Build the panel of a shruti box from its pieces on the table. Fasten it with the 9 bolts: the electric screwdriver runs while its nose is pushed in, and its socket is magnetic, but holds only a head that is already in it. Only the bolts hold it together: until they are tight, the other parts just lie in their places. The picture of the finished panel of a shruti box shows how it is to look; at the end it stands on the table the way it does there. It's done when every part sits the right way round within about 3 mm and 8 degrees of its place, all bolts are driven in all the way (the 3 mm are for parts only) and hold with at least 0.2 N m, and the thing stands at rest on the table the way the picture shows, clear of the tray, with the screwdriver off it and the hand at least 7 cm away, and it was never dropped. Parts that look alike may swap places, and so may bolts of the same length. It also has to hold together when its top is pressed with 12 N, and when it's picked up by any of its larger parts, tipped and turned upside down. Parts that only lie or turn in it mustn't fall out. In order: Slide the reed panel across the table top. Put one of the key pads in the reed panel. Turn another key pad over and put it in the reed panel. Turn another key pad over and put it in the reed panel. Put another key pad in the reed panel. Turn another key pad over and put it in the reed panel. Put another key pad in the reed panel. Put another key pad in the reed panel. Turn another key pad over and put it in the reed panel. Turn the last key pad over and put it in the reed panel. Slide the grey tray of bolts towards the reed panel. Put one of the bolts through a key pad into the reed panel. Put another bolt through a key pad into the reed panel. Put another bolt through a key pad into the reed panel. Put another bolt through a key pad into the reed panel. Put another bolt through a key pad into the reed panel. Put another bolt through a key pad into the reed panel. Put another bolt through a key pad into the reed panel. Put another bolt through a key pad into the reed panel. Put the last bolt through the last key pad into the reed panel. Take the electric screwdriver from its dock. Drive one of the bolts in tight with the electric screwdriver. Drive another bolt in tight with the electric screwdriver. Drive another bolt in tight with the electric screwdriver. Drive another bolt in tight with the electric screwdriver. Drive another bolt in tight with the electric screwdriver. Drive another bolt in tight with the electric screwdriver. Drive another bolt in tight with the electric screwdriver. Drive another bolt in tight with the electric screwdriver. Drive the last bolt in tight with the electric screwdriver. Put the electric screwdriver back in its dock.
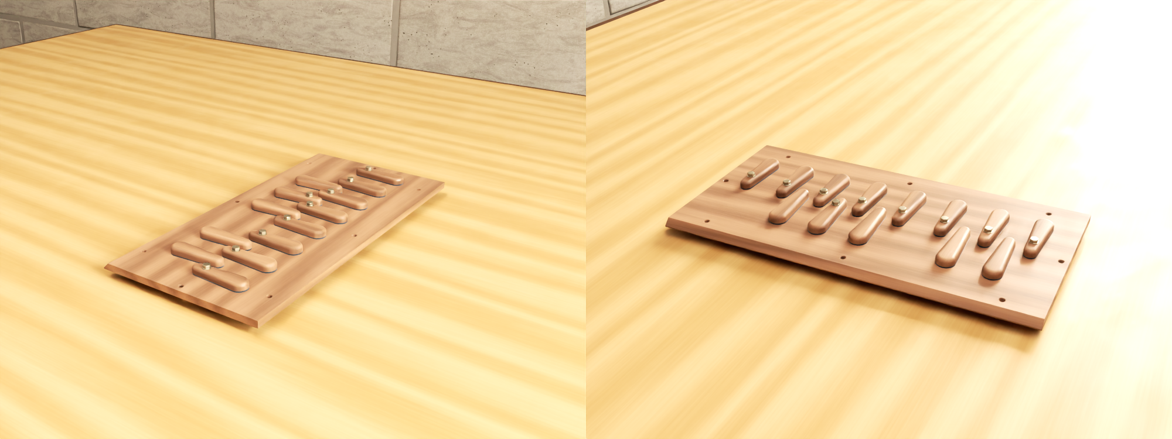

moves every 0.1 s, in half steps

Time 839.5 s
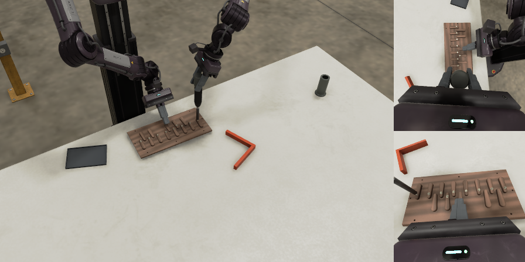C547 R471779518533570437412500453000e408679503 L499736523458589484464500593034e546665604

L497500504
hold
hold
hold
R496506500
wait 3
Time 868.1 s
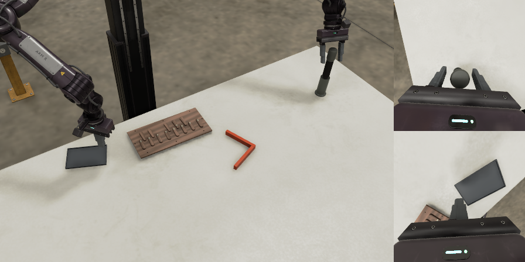C547 R416766479500600501405500533000e358655503 L636742568509589456402500481062e566647627

L496484506
L495470513
L492450524
L488432535
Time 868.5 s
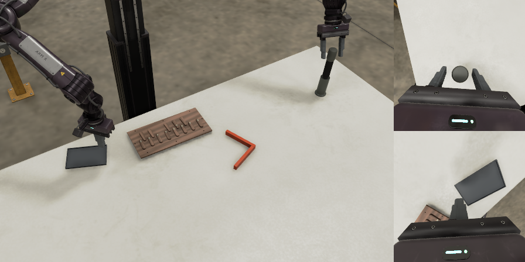C547 R416766479500600501405500533000e358655503 L636736571509589456402500481062e566644633

L488424539
L489426537
L491442527
L493460519
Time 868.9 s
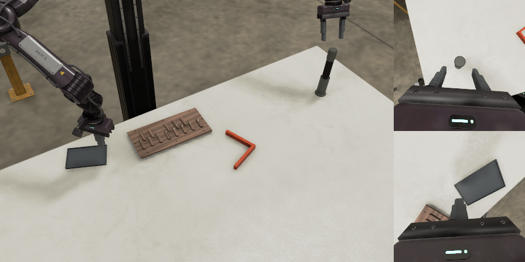C547 R416766479500600501406500533000e358655503 L634721579509589456402501481062e564635644

L495480509
L497492504
hold
hold
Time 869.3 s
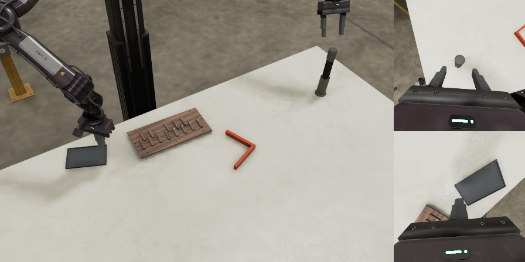C547 R416766479500600501405500533000e358655503 L634718580509589456402500481062e564634645

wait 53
R498500501500500500540
R498500501500500500540
R498498501500500500540
R496498502500500500540
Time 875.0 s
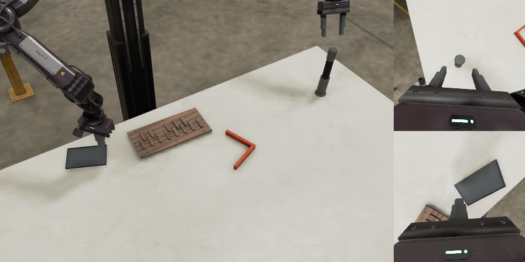C547 R416766479500600501405500533000e358655502 L634718580509589456402500481062e564634645

R498500501500500500540
R498500501499500498540
hold
R496500500500500500500
